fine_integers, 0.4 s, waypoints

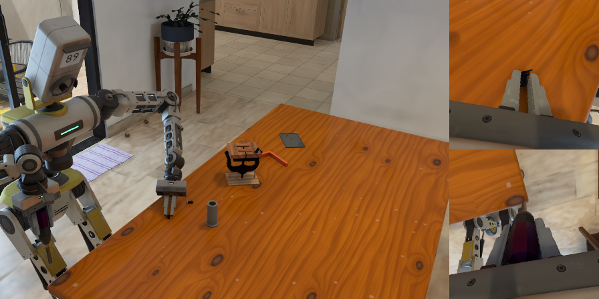R 303 -291 225, 1 0 -100, -5 -100 0, 32. L 378 169 15, 39 -72 -57, -88 -47 0, 12. Base. Camera 1190 -887 993, -43 77 -47, 86 50 3
30286,-29127,22469,-31381,780,-171,3226,37750,16899,1505,20830,-12452,10909,1216,0,0,0

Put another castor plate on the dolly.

30260,-29115,22530,-31369,772,-135,2215,37752,16895,1907,20853,-12454,10884,0,-2,0,-2
